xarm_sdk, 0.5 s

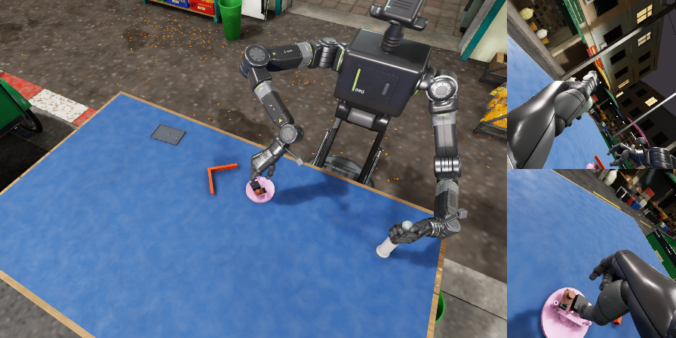R 562 -241 125, 8 -7 -99, 81 -58 10, 28, tips 15 17 124, 15 77 126, 6 43 74, -10 40 66, -21 39 59. L 538 226 202, 0 -97 25, -99 -4 -15, 0, tips 60 -97 79, 23 -66 97, 5 -59 93, -13 -55 88, -31 -61 85. Base. Camera 1128 44 1065, -51 -29 -81, -48 88 -1
right.set_servo_cartesian([562.0, -241.0, 124.7, 174.3, 0.5, 54.5])
right.set_gripper_position(249)
right.move_thumb(14.9, 17.2, 124.5)
right.move_index(15.0, 77.2, 125.6)
right.move_middle(6.2, 43.4, 73.9)
right.move_ring(-10.2, 40.2, 66.1)
right.move_little(-21.3, 39.3, 59.3)
left.set_servo_cartesian([538.1, 226.2, 201.9, -31.9, -73.1, 122.9])
left.set_gripper_position(0)
left.move_thumb(60.4, -97.4, 79.2)
left.move_index(22.8, -66.1, 96.8)
left.move_middle(5.1, -58.6, 92.8)
left.move_ring(-12.9, -54.5, 88.0)
left.move_little(-30.7, -60.6, 85.2)
base.move(0.0, 0.0, 0.0)

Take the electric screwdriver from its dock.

right.set_servo_cartesian([561.6, -240.9, 125.0, 174.3, 0.4, 54.5])
right.set_gripper_position(254)
right.move_thumb(15.0, 17.0, 124.5)
right.move_middle(6.2, 43.4, 74.0)
right.move_ring(-10.2, 40.2, 65.8)
right.move_little(-21.0, 39.3, 59.3)
left.set_servo_cartesian([539.9, 224.4, 202.2, -29.7, -73.2, 120.8])
left.move_thumb(59.4, -97.9, 78.8)
left.move_index(22.3, -61.2, 92.2)
left.move_middle(5.1, -55.3, 88.7)
left.move_ring(-11.8, -51.5, 84.1)
left.move_little(-30.2, -57.6, 82.7)
base.move(-0.1, -0.1, 0.0)
